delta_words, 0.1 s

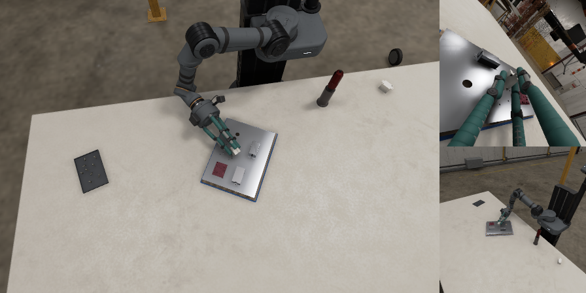R 32 939 403, 62 12 -78, 6 -99 -10, 29. Base. Camera 1002, -2 92 40, 100 2 0

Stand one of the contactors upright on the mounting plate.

R down 1 close 8
